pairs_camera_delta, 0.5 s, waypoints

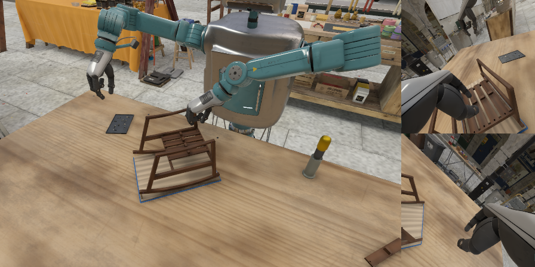R -321 -137 760, -1 76 65, -46 57 -68, 12, tips 15 28 124, 15 66 125, 7 43 74. L -12 -43 778, -11 59 80, 93 -22 30, 12, tips 15 -28 125, 15 -66 125, 6 -43 74. Base. Camera 678, 1 -76 -65

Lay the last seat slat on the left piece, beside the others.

R: position x=-1 y=+0 z=+0 rotation rx=+0.0 ry=+0.0 rz=+0.1 grip=-1 thumb thumb_x=+0 thumb_y=+0 thumb_z=+0 index index_x=-1 index_y=+1 index_z=+0 middle middle_x=+0 middle_y=+1 middle_z=-1 | L: position x=+102 y=+37 z=-53 rotation rx=-3.1 ry=+0.9 rz=-1.2 grip=-10 thumb thumb_x=+0 thumb_y=-5 thumb_z=-2 index index_x=+0 index_y=+5 index_z=-1 middle middle_x=+0 middle_y=+0 middle_z=-1 | base forward=+0 left=+0 turn_left=+0.0
